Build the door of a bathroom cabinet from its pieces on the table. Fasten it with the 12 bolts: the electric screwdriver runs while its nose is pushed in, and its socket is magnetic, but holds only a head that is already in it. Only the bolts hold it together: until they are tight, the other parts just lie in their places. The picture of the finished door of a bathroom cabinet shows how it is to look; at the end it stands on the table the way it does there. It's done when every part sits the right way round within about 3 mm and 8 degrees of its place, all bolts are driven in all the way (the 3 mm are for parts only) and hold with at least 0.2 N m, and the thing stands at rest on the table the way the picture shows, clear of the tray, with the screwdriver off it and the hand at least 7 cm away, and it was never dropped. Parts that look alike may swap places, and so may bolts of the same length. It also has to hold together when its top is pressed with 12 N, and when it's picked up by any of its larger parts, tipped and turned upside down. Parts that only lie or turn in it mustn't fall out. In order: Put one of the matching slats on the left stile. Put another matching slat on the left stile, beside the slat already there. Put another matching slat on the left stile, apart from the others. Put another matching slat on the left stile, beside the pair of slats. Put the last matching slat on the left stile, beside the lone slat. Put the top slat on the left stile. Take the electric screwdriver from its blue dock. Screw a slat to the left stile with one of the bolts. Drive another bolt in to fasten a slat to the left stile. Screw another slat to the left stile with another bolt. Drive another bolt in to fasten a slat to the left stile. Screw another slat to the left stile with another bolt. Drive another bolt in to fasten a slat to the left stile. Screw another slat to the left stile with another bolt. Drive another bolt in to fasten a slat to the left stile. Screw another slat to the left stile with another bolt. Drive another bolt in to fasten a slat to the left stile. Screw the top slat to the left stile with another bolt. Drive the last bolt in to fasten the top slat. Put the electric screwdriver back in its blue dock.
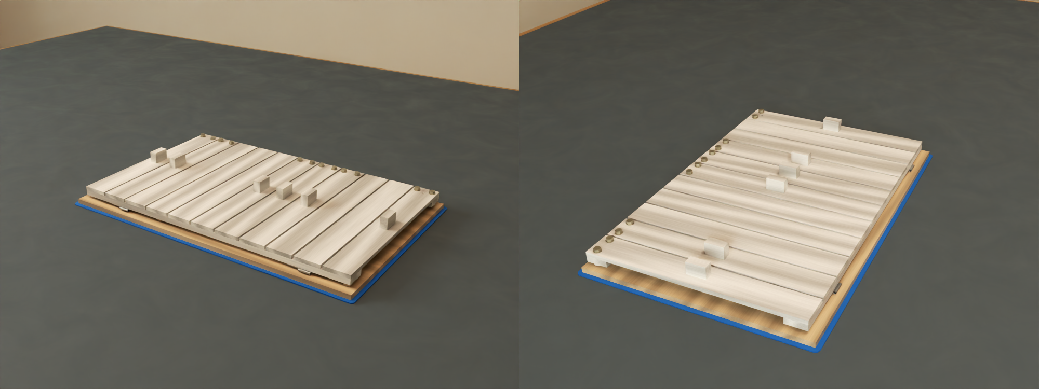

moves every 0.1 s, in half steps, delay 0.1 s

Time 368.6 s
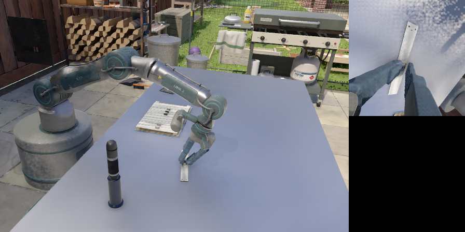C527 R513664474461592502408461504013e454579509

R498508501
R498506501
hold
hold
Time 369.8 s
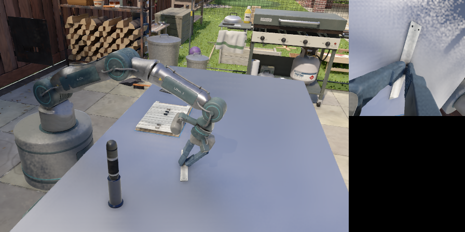C527 R513666474461592502408461504006e455580509

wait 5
R499496502
R497486503
R497472509500506500500
R496454520500516500500
R495448537501526502500
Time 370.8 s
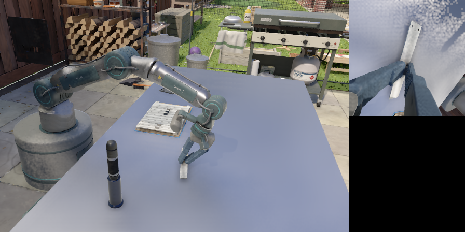C527 R513663475461592504408461507006e454578509

R493452558501534502500
R490466576501536502500
R491472589501538502500
R494476596501538502500
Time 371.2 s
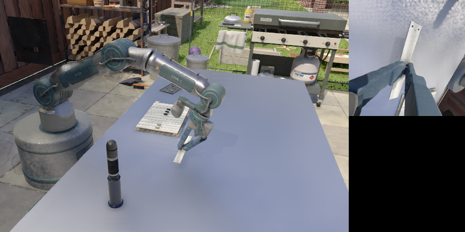C527 R511655488462592512413460528006e451572513

R497478603501538502500
R495480611502538503500
R493484614503538503500
R488488613503536503500
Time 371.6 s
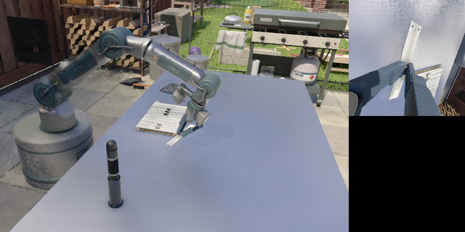C527 R511651509465591523424458550006e448563520

R487490612503534500500
R487490609503534500500
R489492609503534499500
R493494611504534500500
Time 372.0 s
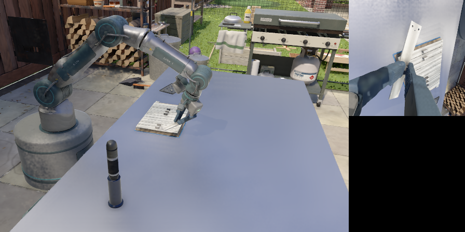C527 R508650532471590531439457567006e443554529

R497494609504534502500
R496494606504536501500
R497496604503536499500
R493498606502534499500
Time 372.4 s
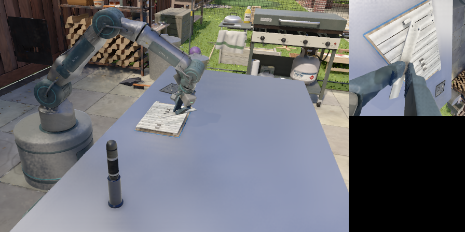C527 R508649554479590539458456579006e438548537

R493498611504534499500
R494500612504536499500
R495502610504536500500
R495506606504538500500
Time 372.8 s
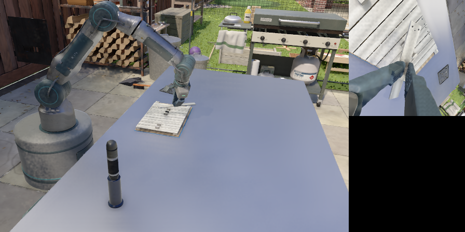C527 R507649577489589544479454586006e433543546

R495510601504538500500
R493512594502538498500
R492512586502538498500
R492512573503536497500
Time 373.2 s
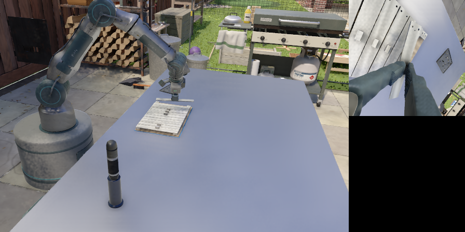C527 R506652597501589547502453588006e428541554

R493514551504530499500
R493518529504522498500
R497520513502514499500
R497514504501508497500
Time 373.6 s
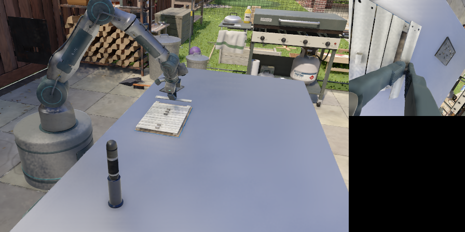C527 R505656607510588547519452585006e426539559

R498506501
hold
R499498498500500500500
hold
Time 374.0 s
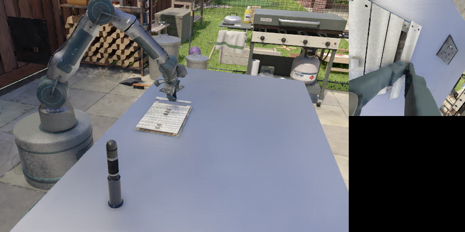C527 R505658608512587547521452585006e426540559

hold
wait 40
R496500498
R494506494502500499500
R493512492
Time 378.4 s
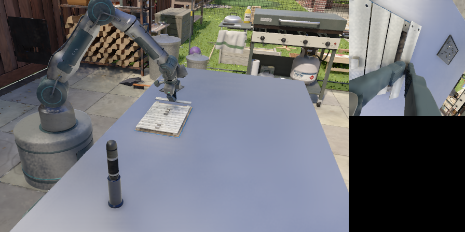C527 R505658607512587547521452585006e426540559

R494514494
R496512498502500499500
R496508498
R496508498
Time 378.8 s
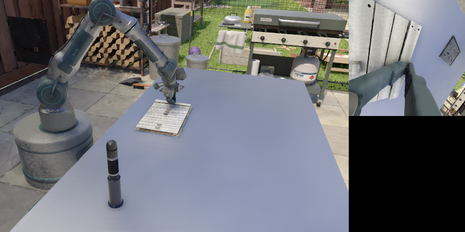C527 R504661607513587548521450584006e427541559

R497506499
R497504499
R497504499
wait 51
R497502502
R498502504
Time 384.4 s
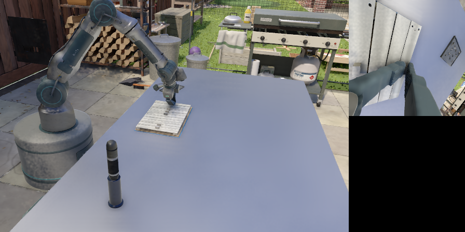C527 R504662606513587548521450584006e428541559

R498504504
R497502499
hold
hold
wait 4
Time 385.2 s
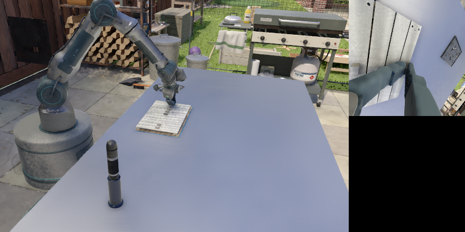C527 R504663607513587548521450584006e428541559

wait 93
R497502499500500500504
hold
hold
R497500499
R497496499
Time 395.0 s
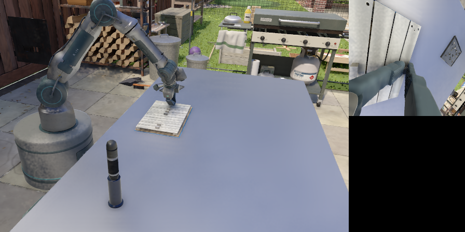C527 R504663607513587548521451584008e428541560

R497490499
R497482499
R497472499
R497464499502500499540
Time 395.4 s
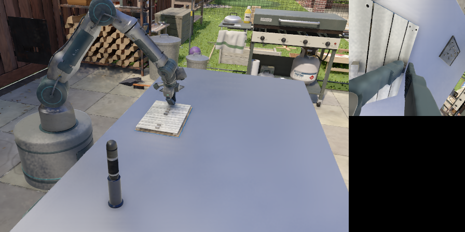C527 R504660607513587548521451584010e427541559

R497466499501498502540
R498476497500494504540
R498480489500486507532
R494478478502480511500
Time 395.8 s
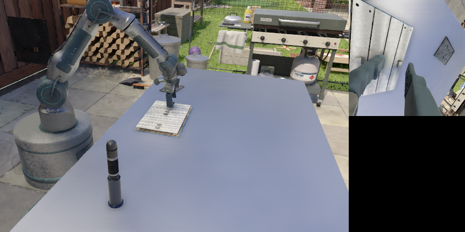C527 R504655607510587548520451585058e425539559

R488476461501474515500
R483478444501470520500
R480478433498466520500
R477476425497466520500
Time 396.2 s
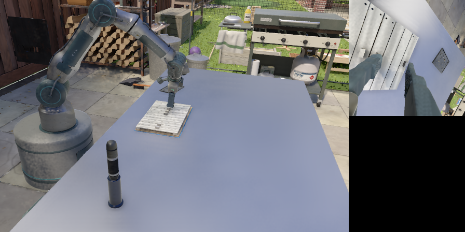C527 R502651598491587549509452587057e428541555

R473476420495466520500
R471474412494466522500
R468474406493466521500
R465474401492466521500
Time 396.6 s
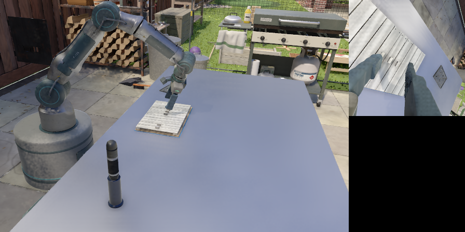C527 R496646581468585541494455589057e433544550

R465478399490466520500
R468480401489466520500
R468480398488466517500
R466480393487464516500
